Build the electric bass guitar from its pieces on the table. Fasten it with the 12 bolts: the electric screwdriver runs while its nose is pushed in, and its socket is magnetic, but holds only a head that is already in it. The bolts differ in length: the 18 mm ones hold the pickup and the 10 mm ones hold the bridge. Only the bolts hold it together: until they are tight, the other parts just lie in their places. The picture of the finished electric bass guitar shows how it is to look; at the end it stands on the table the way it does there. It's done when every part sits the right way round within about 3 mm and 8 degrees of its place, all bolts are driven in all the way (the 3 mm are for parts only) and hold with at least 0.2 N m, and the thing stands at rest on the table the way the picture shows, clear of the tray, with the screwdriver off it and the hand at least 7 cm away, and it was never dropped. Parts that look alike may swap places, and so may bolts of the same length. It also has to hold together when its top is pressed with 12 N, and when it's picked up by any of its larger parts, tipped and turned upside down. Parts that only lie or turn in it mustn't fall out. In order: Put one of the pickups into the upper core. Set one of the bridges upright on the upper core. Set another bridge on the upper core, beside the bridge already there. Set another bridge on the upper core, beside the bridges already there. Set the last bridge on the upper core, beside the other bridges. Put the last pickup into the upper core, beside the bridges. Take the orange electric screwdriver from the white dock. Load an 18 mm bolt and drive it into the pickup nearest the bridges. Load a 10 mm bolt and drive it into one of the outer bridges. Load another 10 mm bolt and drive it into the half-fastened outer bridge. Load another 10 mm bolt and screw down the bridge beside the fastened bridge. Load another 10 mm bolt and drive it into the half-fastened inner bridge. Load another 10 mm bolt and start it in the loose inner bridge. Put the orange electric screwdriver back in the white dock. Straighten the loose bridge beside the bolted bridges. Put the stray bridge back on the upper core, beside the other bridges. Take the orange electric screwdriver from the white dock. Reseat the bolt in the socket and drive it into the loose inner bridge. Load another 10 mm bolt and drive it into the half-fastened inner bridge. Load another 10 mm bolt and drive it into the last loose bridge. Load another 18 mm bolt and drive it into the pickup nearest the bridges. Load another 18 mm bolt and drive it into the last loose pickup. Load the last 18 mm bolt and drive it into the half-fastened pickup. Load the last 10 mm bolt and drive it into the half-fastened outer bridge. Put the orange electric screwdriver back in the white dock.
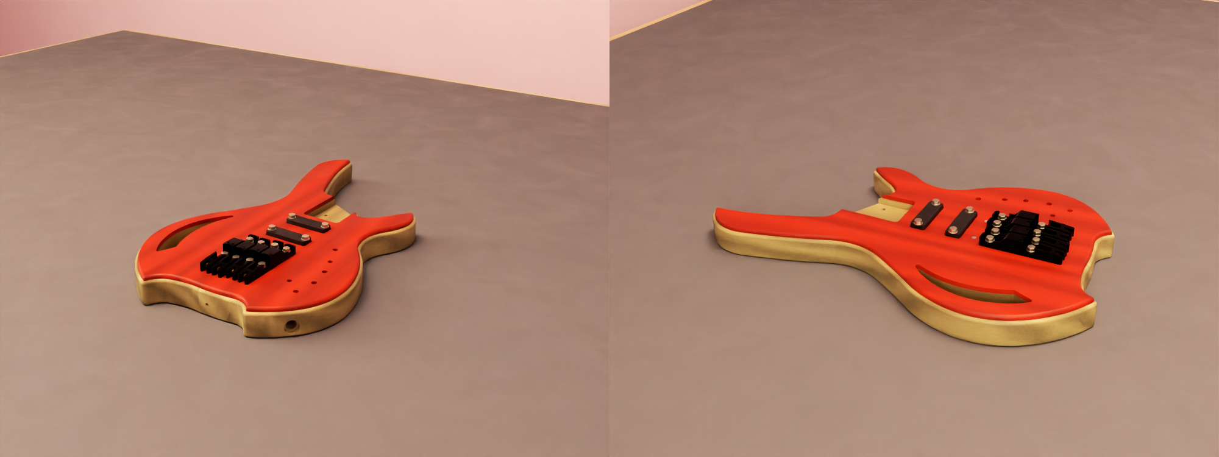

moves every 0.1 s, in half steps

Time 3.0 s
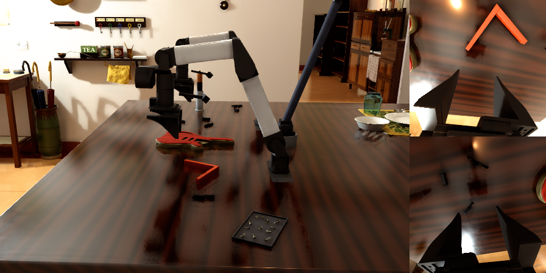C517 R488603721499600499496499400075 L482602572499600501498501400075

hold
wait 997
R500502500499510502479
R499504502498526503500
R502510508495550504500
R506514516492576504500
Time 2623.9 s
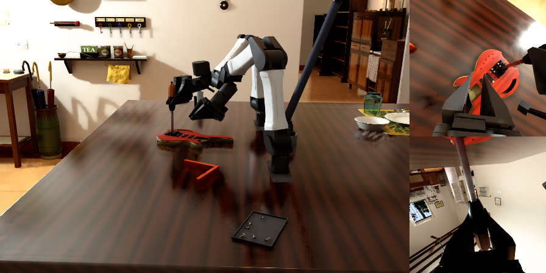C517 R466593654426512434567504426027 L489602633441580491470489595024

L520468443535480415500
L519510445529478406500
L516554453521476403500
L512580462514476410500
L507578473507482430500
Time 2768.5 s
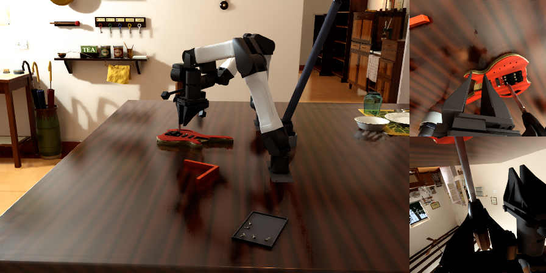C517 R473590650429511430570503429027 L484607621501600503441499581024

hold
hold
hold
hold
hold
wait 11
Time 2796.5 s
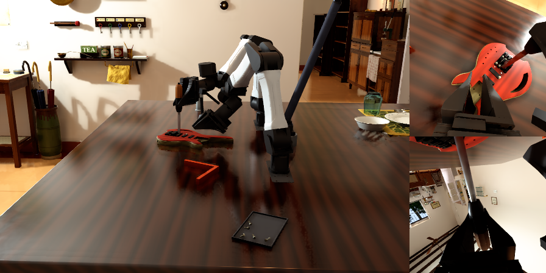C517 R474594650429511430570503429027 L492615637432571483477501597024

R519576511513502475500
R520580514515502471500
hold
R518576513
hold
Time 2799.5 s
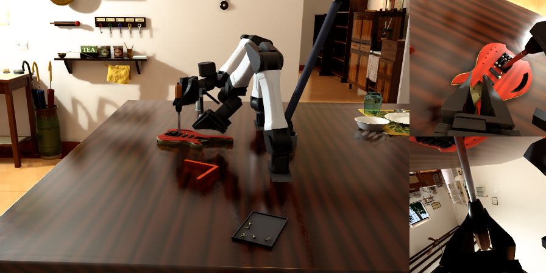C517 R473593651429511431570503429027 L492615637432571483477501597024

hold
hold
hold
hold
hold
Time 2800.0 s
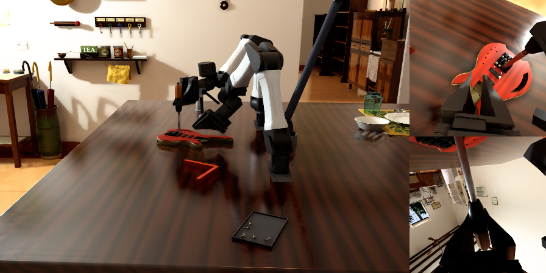C517 R473593651429511431570503429027 L492615637432571483477501597024

hold
hold
hold
hold
hold
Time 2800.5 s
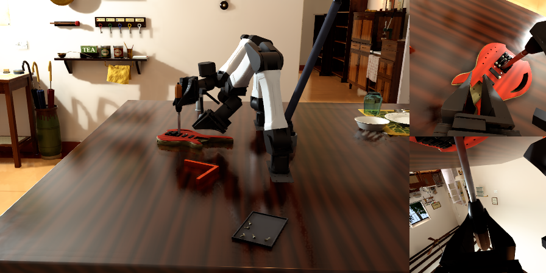C517 R473593651429511431570503429027 L492615637432571483477501597024

hold
hold
hold
hold
hold
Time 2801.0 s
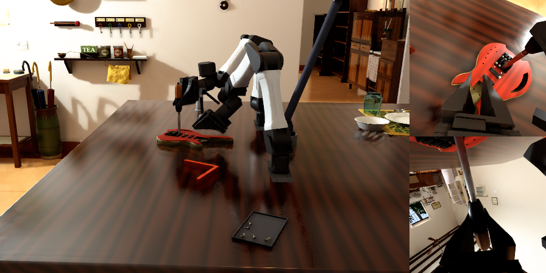C517 R473593651429511431570503429027 L492615637432571483477501597024

hold
hold
hold
hold
hold
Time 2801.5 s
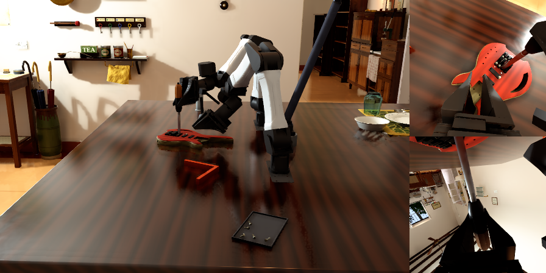C517 R473593651429511431570503429027 L492615637432571483477501597024

hold
hold
hold
hold
hold
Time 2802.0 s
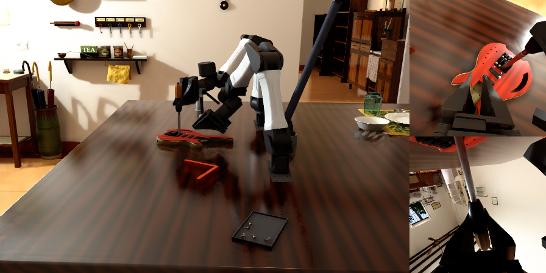C517 R473593651429511431570503429027 L492615637432571483477501597024

hold
hold
hold
hold
hold
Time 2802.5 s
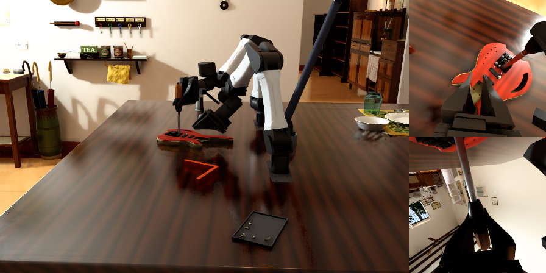C517 R473593651429511431570503429027 L492615637432571483477501597024

hold
hold
hold
hold
hold
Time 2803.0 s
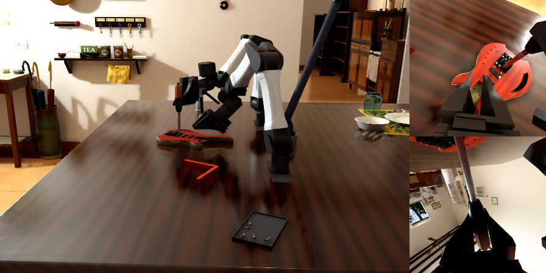C517 R473593651429511431570503429027 L492615637432571483477501597024

hold
hold
hold
hold
hold
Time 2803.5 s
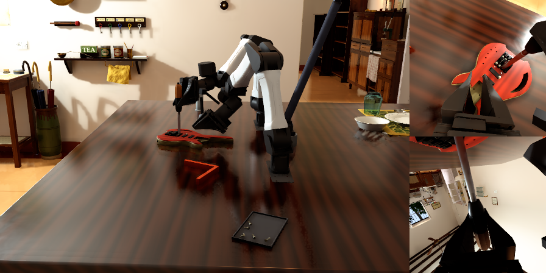C517 R473593651429511431570503429027 L492615637432571483477501597024

hold
hold
hold
hold
hold
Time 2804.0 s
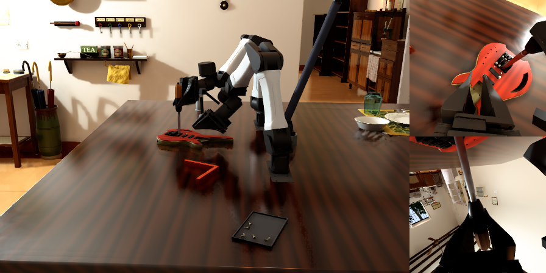C517 R473593651429511431570503429027 L492615637432571483477501597024

hold
hold
hold
hold
hold
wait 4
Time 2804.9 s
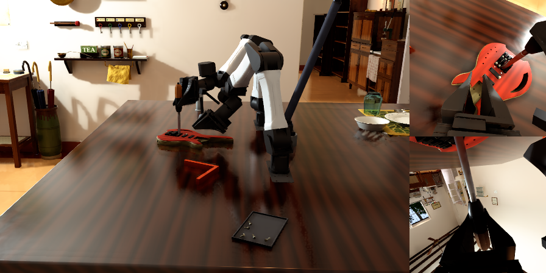C517 R473593651429511431570503429027 L492615637432571483477501597024

hold
hold
hold
hold
hold
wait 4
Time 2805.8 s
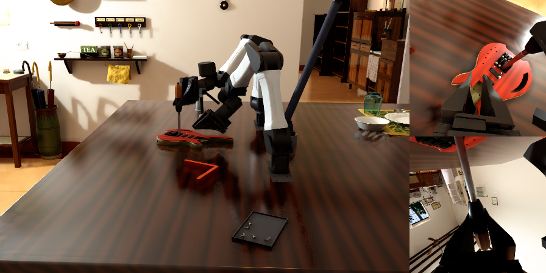C517 R473594651429511431570503429027 L492615637432571483477501597024

hold
hold
hold
hold
hold
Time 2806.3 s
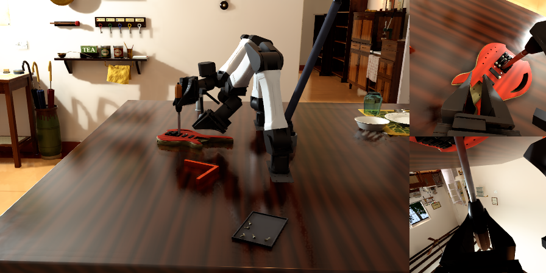C517 R473594651429511431570503429027 L492615637432571483477501597024

hold
hold
hold
hold
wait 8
R498488499499500504500
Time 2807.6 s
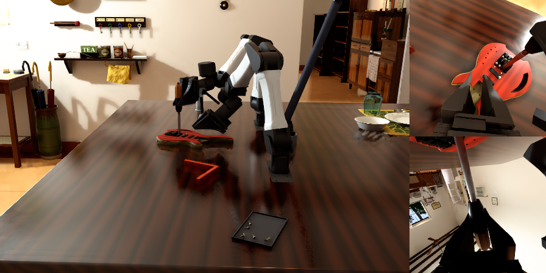C517 R473594651429511431570503429027 L492615637431571483477501597024

R500498500501500503500
R503516502502500497500
R508536506506500492500
R514556507509500484500
R518572510512500479500
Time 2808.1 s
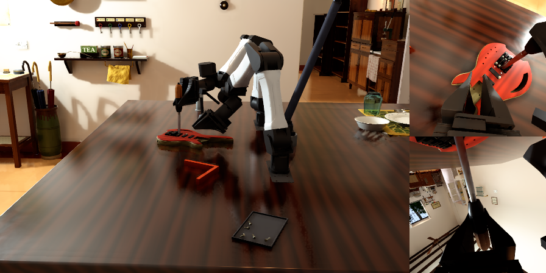C517 R474594651429511431570503429027 L492615637431571483477501597024

R521580512515500474500
R521584512517500473500
R521582512
hold
R520578514
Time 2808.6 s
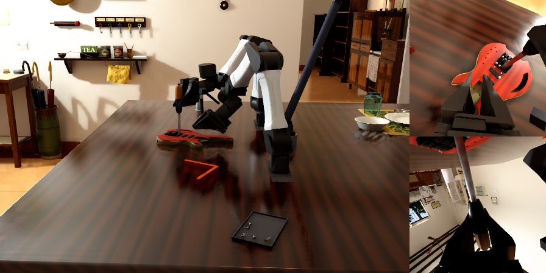C517 R474596651429511430570503429027 L492615637431571483477501597024

R518576513
R518574513517502473500
R521576512
hold
hold
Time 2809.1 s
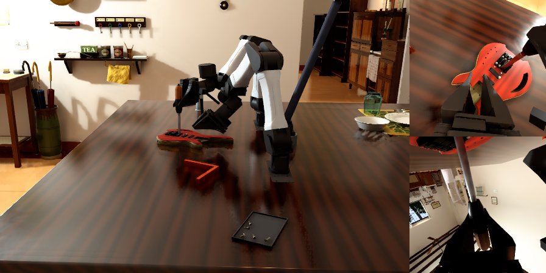C517 R474596651429511430570503429027 L492615637431571483477501597024

hold
hold
R518576513
R518574513
R518574513517500473500
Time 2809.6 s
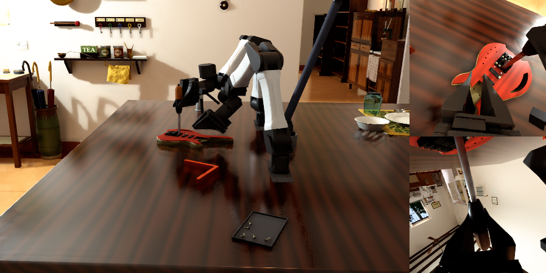C517 R474596651429512431570503429027 L492615637431571483477501597024

R518572513
hold
hold
R519572511
hold
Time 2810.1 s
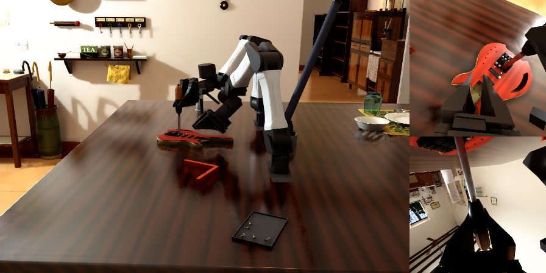C517 R474596650429512430571503429027 L492615637431571483477501597024

hold
R518574513
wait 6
R518574513
hold
R518564513514502476500
R515550513512502479500
R509528508507502486500
R503506507505502493500
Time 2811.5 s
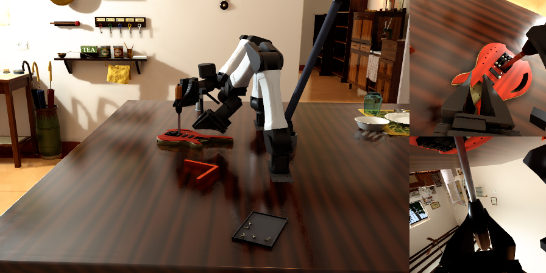C517 R474595650429512430571503429027 L492615637431571483477501597024

R501492503501502498500
R497484501499502502500
R498484499
hold
hold
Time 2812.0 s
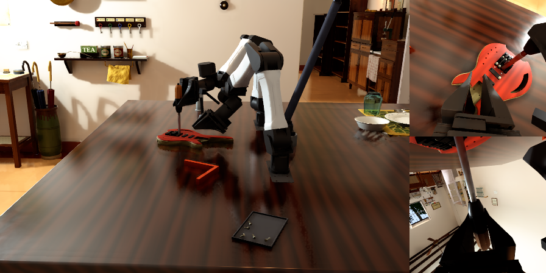C517 R473594650429512431570503429027 L492615637431571483477501597024

hold
R498488499498500503500
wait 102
R498484499
R496480499495500507500
R494470498495500511500
R492454494493498514500
R490442493489498519500
R491436492490496522500
R492434490490494522500
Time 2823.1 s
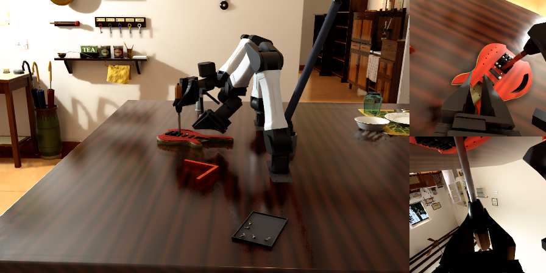C517 R473594651429512431570503428027 L492615637431571483477501597024

R492436490490492522500
R494438488491490520500
R496450492494488515500
R499456494
R498460496
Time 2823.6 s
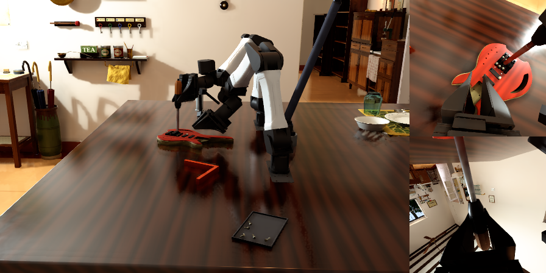C517 R472589650431507428572505431027 L492615637431571483477501597024

R499468497496494509500
hold
hold
hold
hold
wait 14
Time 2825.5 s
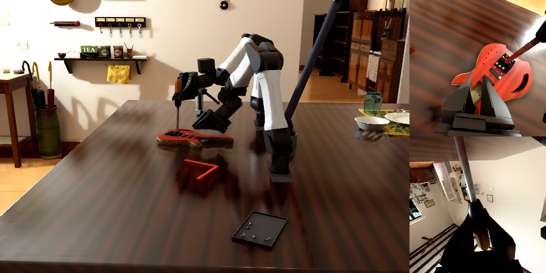C517 R473588650432507427574505432027 L492615637431571483477501597024

hold
hold
hold
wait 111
L498498499499500502492
L502500480506488499500
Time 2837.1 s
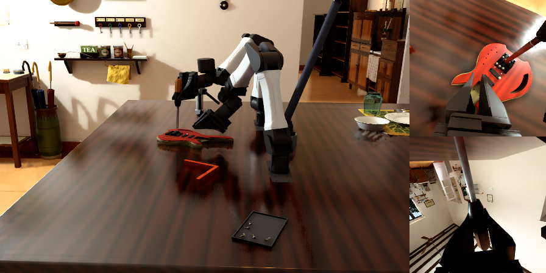C517 R472588650432507427574505432027 L492615637431571483477501597016

L505502455515470496500
L513502419528446495500
L517502388538426495500
L524504363542410495500
L529504352547402496500
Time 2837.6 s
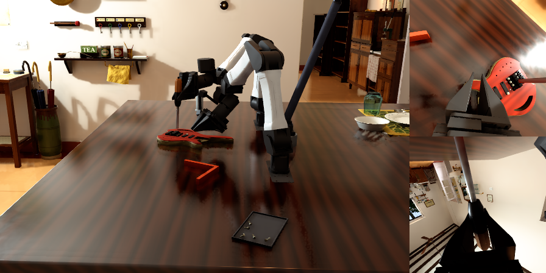C517 R472588650432507427574505432027 L492614622439575474447486584016

L534506349547398499500
L539508349548396501500
L542510352547394503500
L544512355545394505500
L544512360543394508500
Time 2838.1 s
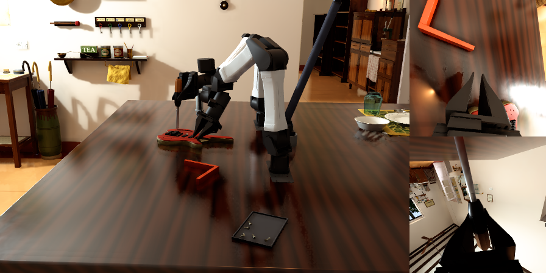C517 R472588650432507427574505432027 L496614594457582463411468532016

L545514365542394510500
L547514369541392511500
L547512372540392513500
L548514378539392515500
L548514382537392516500
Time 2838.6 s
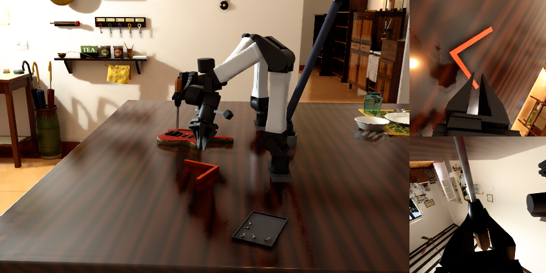C517 R472588650432507427574505432027 L503615567476588459416460464016

L544514387535392517500
L539512391534392518500
L540512394531392519500
L537512397529392518500
L538512400528392519500
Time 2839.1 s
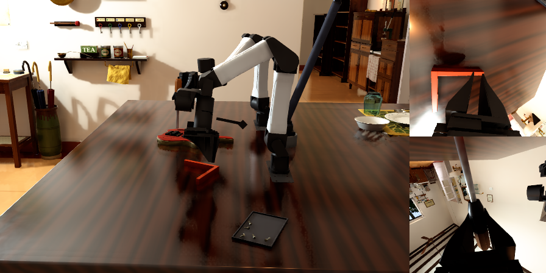C517 R472587650432507427574505432027 L510616544493593464464464414016

L535512400526390518500
L534510402526390518500
L532508401524388519500
L533506399524388519500
L533504399524386519500
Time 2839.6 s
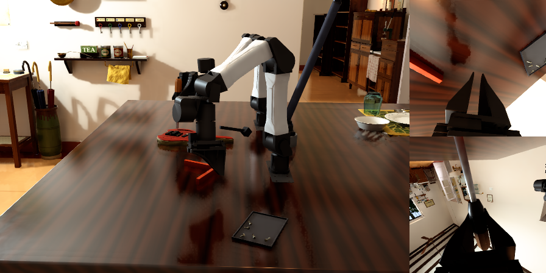C517 R472587650432507427574505432027 L517617521504597475532475409016

L532504398522386518500
L533506396522384518500
L532506398523384516500
L533506399523382516500
L533508399521382515500
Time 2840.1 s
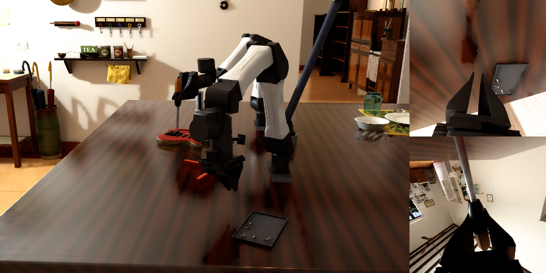C517 R472587650432507427574505433027 L523618497506599488586489451016

L536512399521384515500
L537516401519392515500
L534520405517402514500
L529526423511424512500
L521530442506448509500
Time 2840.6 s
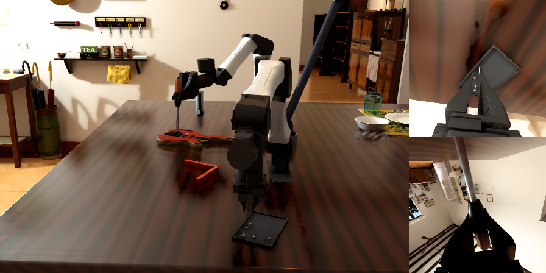C517 R472587650432507427574505433027 L531622476501600496600499507016

L512528469505468506500
L504522488
L498514496
R497478498 L496508499
hold
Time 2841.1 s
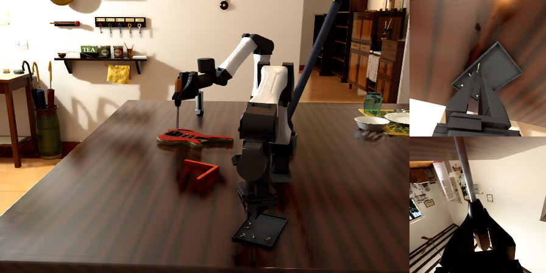C517 R472587650432507427574505433027 L533625473500600498599500517016

hold
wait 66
L497506498
L494510498
L494514498
L493518500
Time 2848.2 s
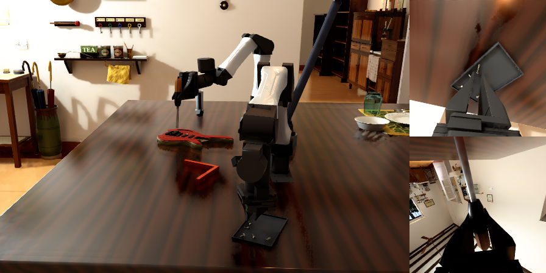C517 R472587650432506427574505433027 L533626474500600499599500517016

L493518500
L491516499
L491516499
L492514497
L494514498
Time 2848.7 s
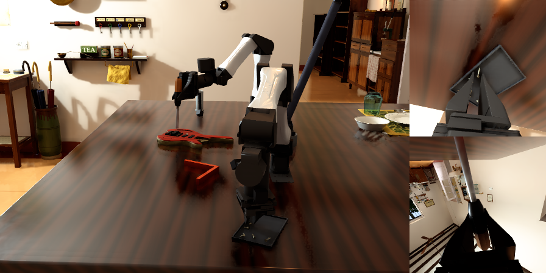C517 R472587650432506427574505433027 L532628474500600499599500517016

L495514497
hold
L496512499
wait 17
L496510499
L494506501
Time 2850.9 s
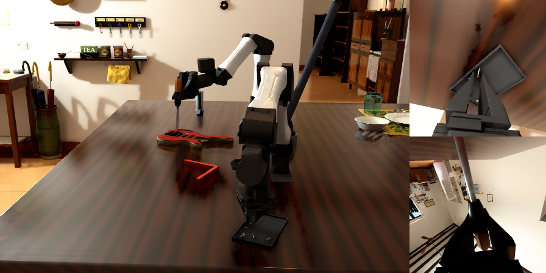C517 R472587650432506427574505433027 L532628474500600498599501517016

hold
L496508502500498500497
hold
L498508503500500500497
hold
L499508502501500498497
